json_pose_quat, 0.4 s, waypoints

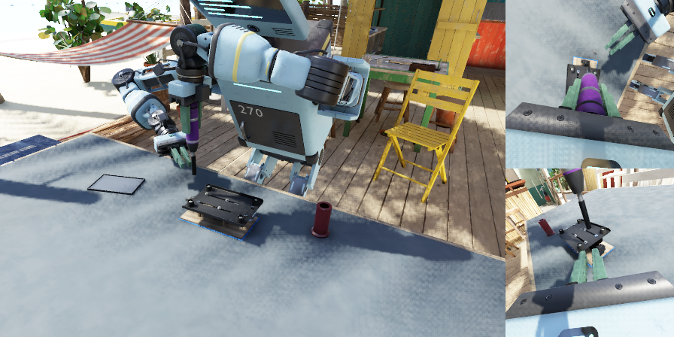R 416 -107 105, 48 83 -28, 86 -51 -4, 11. L 466 -35 254, 0 -5 -100, -100 0 0, 33. Base. Camera 1107 476 566, -78 -40 -47, -47 88 4
{"right": {"position": [0.416, -0.107, 0.105], "rotation": [0.308, -0.702, -0.387, -0.513], "gripper": 0.011}, "left": {"position": [0.466, -0.035, 0.254], "rotation": [0.017, 0.706, -0.708, 0.016], "gripper": 0.033}, "base": [0.000, 0.000, 0.000]}

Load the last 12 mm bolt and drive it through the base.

{"right": {"position": [0.417, -0.114, 0.106], "rotation": [0.368, -0.758, -0.288, -0.456]}, "left": {"position": [0.500, 0.001, 0.229], "gripper": 0.000}}
